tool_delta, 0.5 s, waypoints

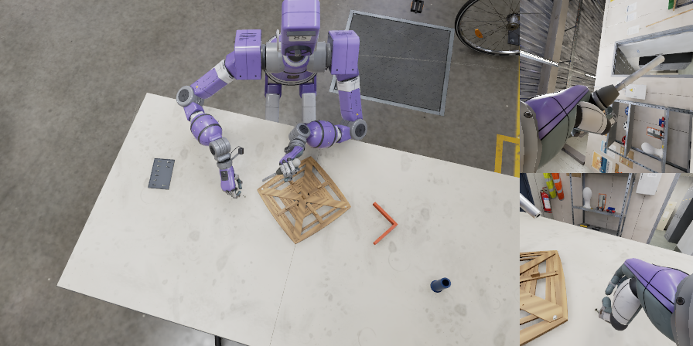R -139 1630 628, 41 91 -12, -18 -4 -98, 0, tips 17 36 106, 18 57 108, 6 43 74, -10 40 66. L 78 1419 581, 25 18 -95, 67 68 31, 0, tips 35 -63 103, 20 -37 69, 5 -35 68, -10 -33 63. Base. Camera 1689, -3 92 40, 100 3 0

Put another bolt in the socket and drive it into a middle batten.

R471494529499475518500t500500500i500499499m500500500r500500500 L500499500500500500500t499499500i501491487m500492491r499491492 B500500500
